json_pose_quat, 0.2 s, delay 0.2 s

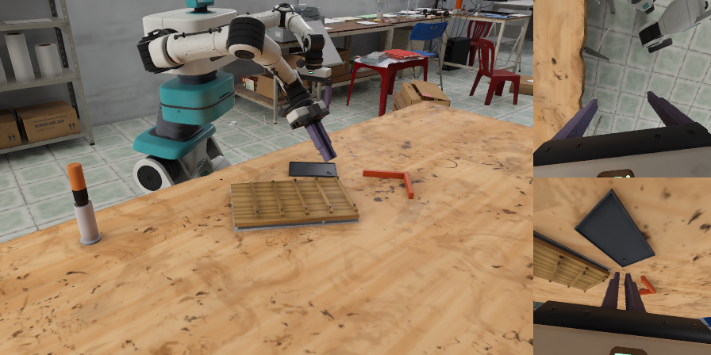R 538 -126 62, 58 -30 -76, 48 88 2, 13. L 376 299 62, 0 1 -100, -97 23 0, 116. Base. Camera 751 -1279 580, -30 84 -45, 94 34 0
{"right": {"position": [0.538, -0.126, 0.062], "rotation": [0.339, 0.236, 0.907, -0.077], "gripper": 0.013}, "left": {"position": [0.376, 0.299, 0.062], "rotation": [0.003, -0.619, 0.785, 0.001], "gripper": 0.116}, "base": [0.000, 0.000, 0.000]}

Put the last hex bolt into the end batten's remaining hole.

{"right": {"position": [0.536, -0.124, 0.037], "rotation": [0.373, 0.218, 0.897, -0.090], "gripper": 0.014}}
